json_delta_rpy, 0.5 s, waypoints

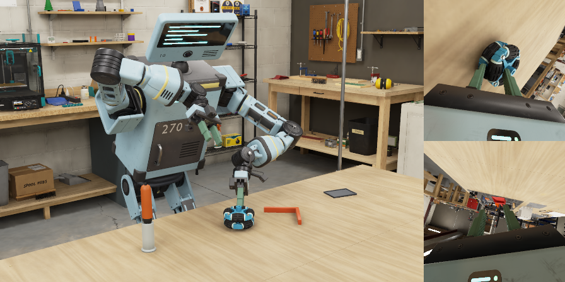R 536 -167 350, 80 -20 -57, -7 91 -41, 39. L 445 19 54, 51 -49 -71, 51 -49 71, 39. Base. Camera 1824 -1125 707, -78 58 -22, 60 80 -1

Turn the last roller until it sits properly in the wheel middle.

{"right": {"position": {"x": -0.2, "y": 0.2, "z": 0.0}, "rotation": {"roll": 0.0, "pitch": -0.1, "yaw": 0.1}}, "left": {"grip": 0.00}, "base": {"forward": 0.0, "left": -0.1, "turn_left": 0.0}}
